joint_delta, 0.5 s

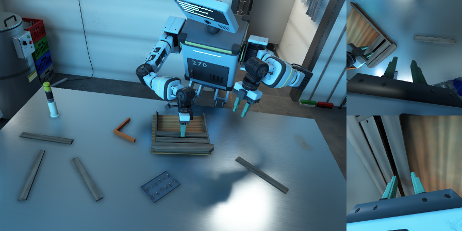R joints 99 9 -73 83 58 -90 -45, 564 14 48, 19 9 -98, -90 -38 -21, 36. L joints 128 46 -76 92 94 -101 18, 562 259 267, 13 -7 -99, 50 87 0, 36. Torso joints 358. Base. Camera 1514 260 937, -74 -24 -63, -36 93 7

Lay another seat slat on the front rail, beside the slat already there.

R505495503487503501492500
